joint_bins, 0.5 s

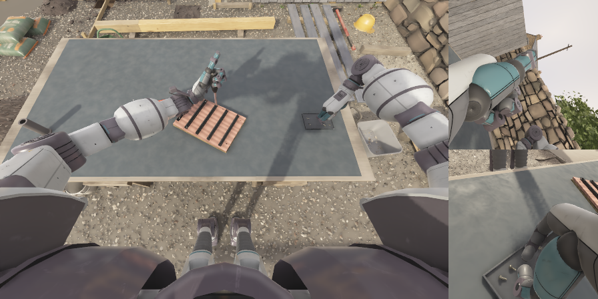R joints 53 52 -45 65 92 -102 -112, 571 -510 29, -14 -10 -98, -49 87 -2, 0, tips 24 44 133, 27 73 135, 8 55 93. L joints 54 40 -72 89 24 39 126, 637 -24 237, -25 -91 32, -97 24 -7, 0, tips 85 -117 98, 32 -46 83, 7 -42 72. Torso joints 534. Base. Head 0 68. Camera 129 0 725, 38 0 -93, 0 -100 0

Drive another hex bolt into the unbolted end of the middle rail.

128 126 127 125 125 129 125 0 128 128 128 128 128 128 128 128 128 128 128 128 128 128 128 128 0 128 128 128 128 128 128 128 128 128 128 128 128 128 128 128
